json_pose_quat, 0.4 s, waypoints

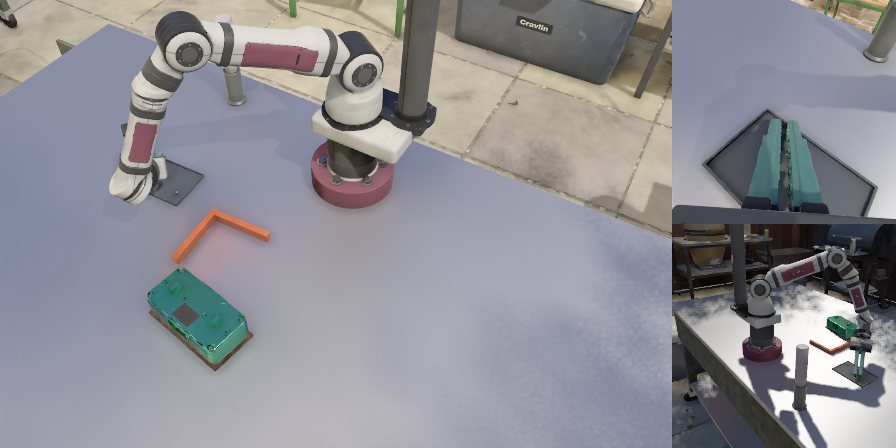R 183 -370 31, -66 -52 -55, -62 78 0, 6. Camera 783 442 936, -54 -34 -77, -52 86 -1
{"arm": {"position": [0.183, -0.370, 0.031], "rotation": [0.449, 0.289, -0.831, 0.157], "gripper": 0.006}}

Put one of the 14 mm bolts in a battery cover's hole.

{"arm": {"position": [0.213, -0.341, 0.087], "rotation": [0.373, 0.352, -0.855, 0.077], "gripper": 0.004}}
